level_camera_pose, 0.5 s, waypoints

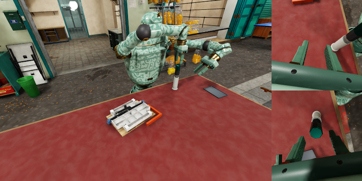R 313 346 907, 1 100 0, -25 0 97, 56. L 422 397 799, -71 69 -12, -16 0 99, 39. Base. Camera 598, -3 55 83, 100 5 0
R578586477501600500475500597056 L605599450429569488484500599039 B500500500

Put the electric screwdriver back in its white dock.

done
